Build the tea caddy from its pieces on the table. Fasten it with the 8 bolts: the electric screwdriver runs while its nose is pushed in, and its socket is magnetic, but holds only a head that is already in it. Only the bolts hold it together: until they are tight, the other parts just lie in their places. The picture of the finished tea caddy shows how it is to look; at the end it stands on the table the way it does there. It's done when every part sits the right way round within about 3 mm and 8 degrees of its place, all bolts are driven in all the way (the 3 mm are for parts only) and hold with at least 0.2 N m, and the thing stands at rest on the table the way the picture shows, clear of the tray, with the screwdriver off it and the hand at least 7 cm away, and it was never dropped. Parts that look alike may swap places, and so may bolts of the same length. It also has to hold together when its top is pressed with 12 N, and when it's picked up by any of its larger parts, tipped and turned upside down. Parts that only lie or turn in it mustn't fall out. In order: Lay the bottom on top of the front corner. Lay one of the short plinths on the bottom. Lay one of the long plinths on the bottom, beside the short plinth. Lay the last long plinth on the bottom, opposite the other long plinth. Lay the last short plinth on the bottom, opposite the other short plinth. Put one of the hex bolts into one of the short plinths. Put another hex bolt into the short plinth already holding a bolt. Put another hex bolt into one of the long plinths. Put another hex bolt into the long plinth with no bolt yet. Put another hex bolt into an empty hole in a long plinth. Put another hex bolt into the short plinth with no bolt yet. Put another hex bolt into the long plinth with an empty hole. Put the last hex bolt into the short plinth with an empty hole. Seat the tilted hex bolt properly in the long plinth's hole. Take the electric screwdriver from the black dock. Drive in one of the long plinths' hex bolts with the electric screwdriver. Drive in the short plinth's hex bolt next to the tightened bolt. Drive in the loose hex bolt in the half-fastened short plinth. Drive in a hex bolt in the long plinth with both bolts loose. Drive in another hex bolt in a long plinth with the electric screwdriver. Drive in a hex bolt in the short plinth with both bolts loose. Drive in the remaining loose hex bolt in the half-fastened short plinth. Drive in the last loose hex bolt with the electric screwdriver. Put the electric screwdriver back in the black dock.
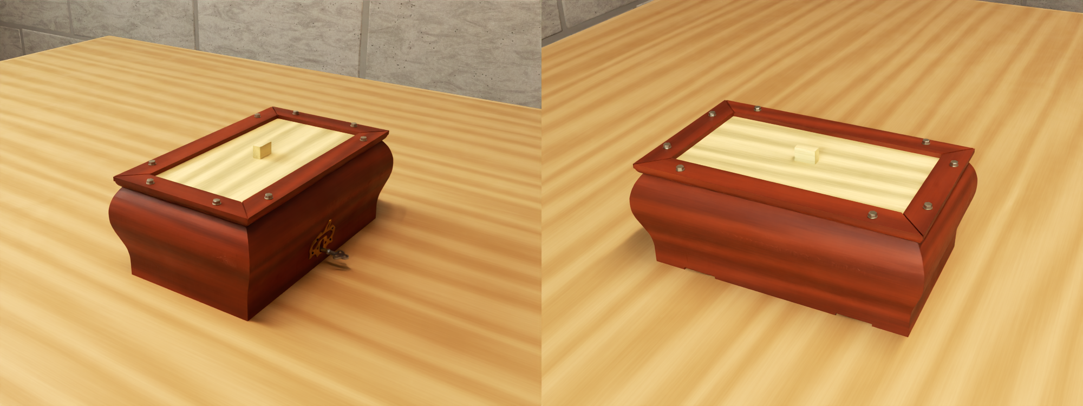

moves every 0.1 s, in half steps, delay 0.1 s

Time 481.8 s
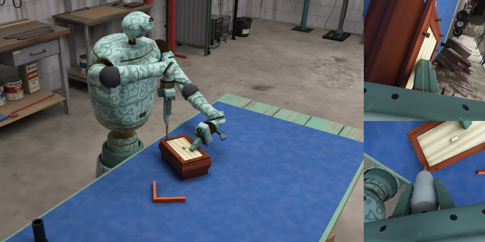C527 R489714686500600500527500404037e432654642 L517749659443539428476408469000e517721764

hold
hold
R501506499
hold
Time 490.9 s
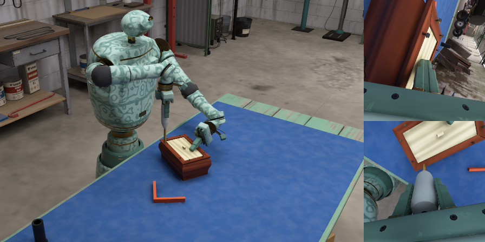C527 R487713676500600500527500404037e425652640 L517749659443539428476408469000e516719763

hold
hold
hold
hold
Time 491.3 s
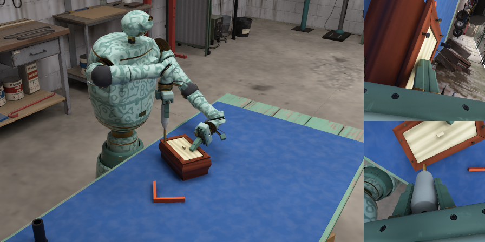C527 R487713676500600500527500404037e425652640 L517749659443539428476408469000e516719763

hold
hold
hold
hold
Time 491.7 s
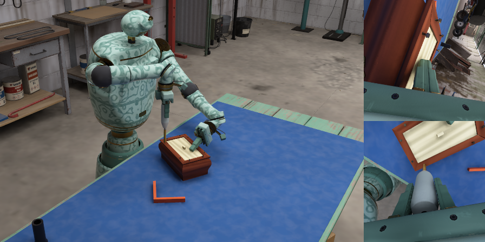C527 R487713676500600500527500404037e425652640 L517749659443539428476408469000e516719763

hold
hold
hold
R501506499
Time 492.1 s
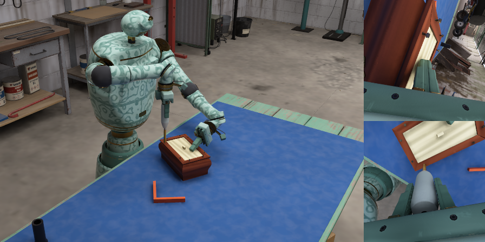C527 R487713676500600500527500404037e425652640 L517749659443539428476408469000e516719763

hold
hold
R500506497
hold
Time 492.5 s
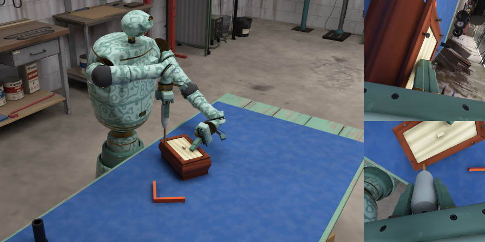C527 R487713676500600500527500404037e425653640 L517749659443539428476408469000e516719763

hold
R500506500
hold
hold
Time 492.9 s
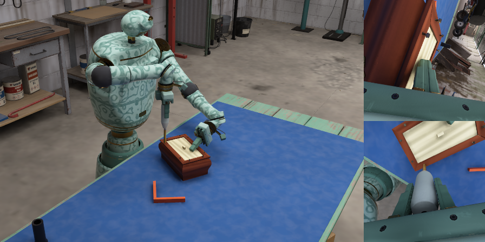C527 R487713676500600500527500404037e425653640 L517749659443539428476408469000e516719763

R500506497
hold
hold
R501506499
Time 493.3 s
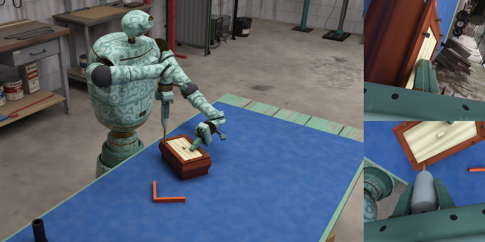C527 R487713676500600500527500404037e425653640 L517749659443539428476408469000e516719763

hold
hold
R500506497
hold
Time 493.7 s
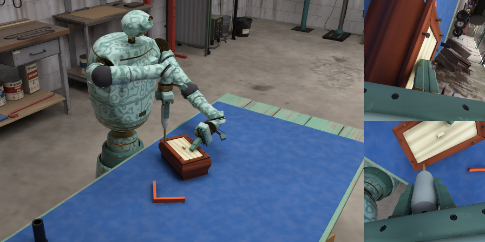C527 R487714676500600500527500404037e425653640 L517749659443539428476408469000e516719763

hold
R501506499
hold
hold
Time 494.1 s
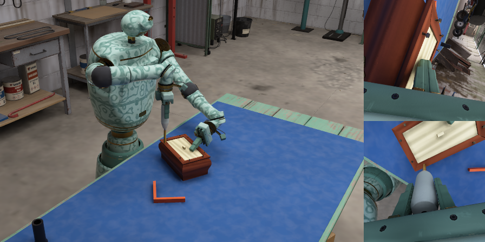C527 R487714676500600500527500404037e425653640 L517749659443539428476408469000e516719763

R499506499
hold
R500506497
hold
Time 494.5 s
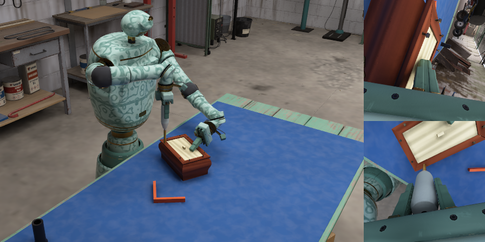C527 R487714676500600500527500404037e425653640 L517749659443539428476408469000e516719763

R501506499
hold
hold
R500508497
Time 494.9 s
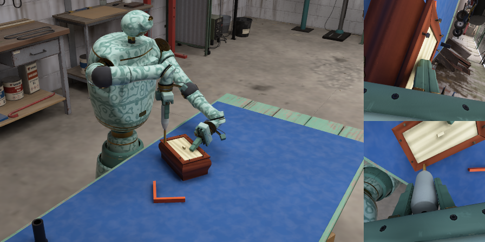C527 R487714676500600500527500404037e425653640 L517749659443539428476408469000e516719763

hold
hold
R501504499
hold
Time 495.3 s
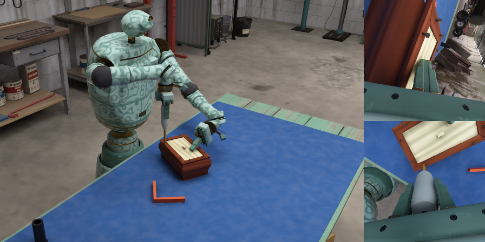C527 R487714676500600500527500404037e425653640 L517749659443539428476408469000e516719763

R500508497
hold
hold
R501506499
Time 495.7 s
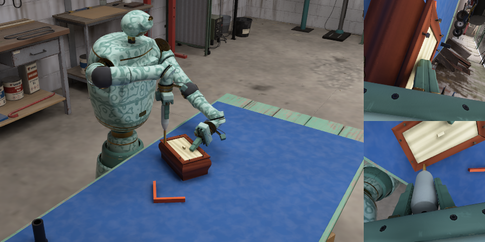C527 R487714676500600500528500404037e425653639 L517749659443539428476408469000e516719763

hold
hold
hold
hold
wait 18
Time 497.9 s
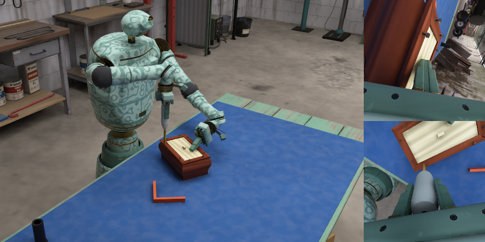C527 R487714676500600500527500404037e425653640 L517749659443539428476408469000e516719763

hold
hold
hold
hold
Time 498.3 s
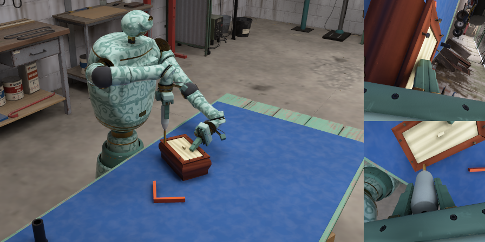C527 R487714676500600500527500404037e425653640 L517749659443539428476408469000e516719763

hold
hold
hold
hold
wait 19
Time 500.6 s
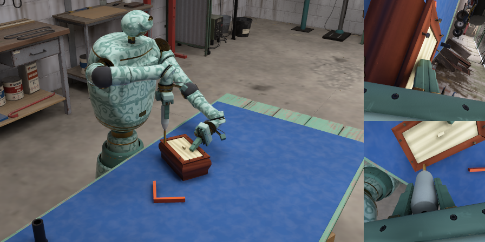C527 R487714676500600500527500404037e425653640 L517749659443539428476408469000e516719763

hold
hold
hold
hold
hold
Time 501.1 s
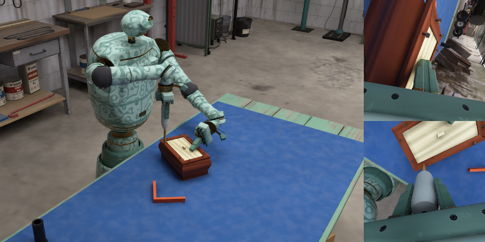C527 R487714676500600500527500404037e425653640 L517749659443539428476408469000e516719763

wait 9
R499504499
R500496500499494499500
R500486500499490499500
R501472496499492499500
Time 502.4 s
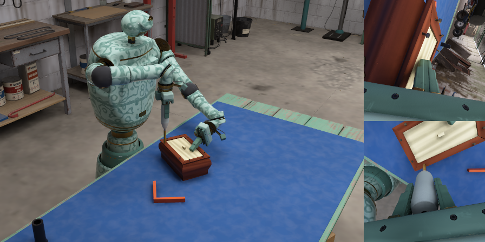C527 R487713676500600500530500405037e425653640 L517749659443539428476408469000e516719763

R503456489
R508462469
R518476448
R531490429500502500500
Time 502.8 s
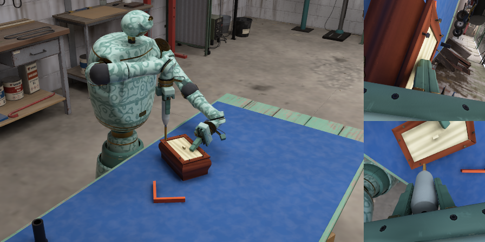C527 R488706671501600499532499405037e423650640 L517749659443539428476408469000e516719763

R540496416500504500500
R550498415500504500500
R555498416499504499500
R553500426497504500500
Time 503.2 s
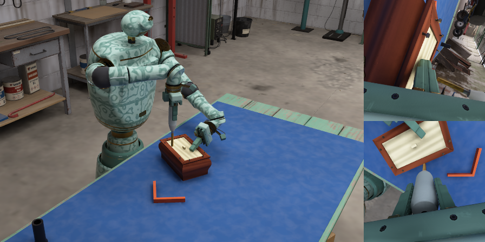C527 R497706654500600501530501405037e425653640 L517749659443540428476408468000e516719763

R546504439499504499500
R535512456499504499500
R522516472
R511512486
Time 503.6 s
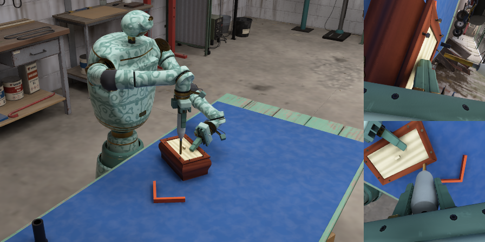C527 R506708642500600500527500404037e433656641 L517749659443539428476408469000e516719763

R503506497
hold
hold
R500498500
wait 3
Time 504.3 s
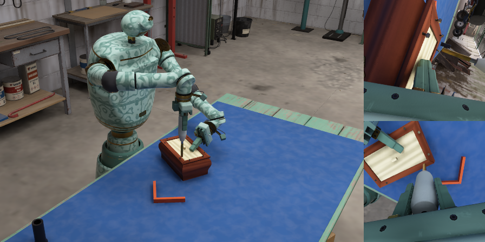C527 R507710640500600500527499404037e434658641 L517749659443539428476408469000e516719763

R500498500
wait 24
R494498500
R492500500
R492500500
R492500500
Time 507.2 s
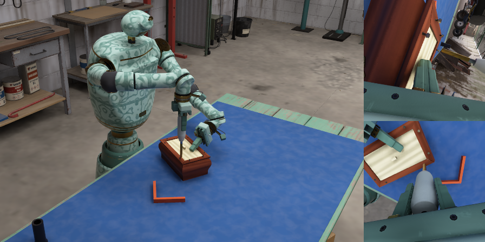C527 R506710640500600499527499404037e433658641 L517749659443539428476408469000e516719763

R494500500
R499502499
R500502500
R501502501
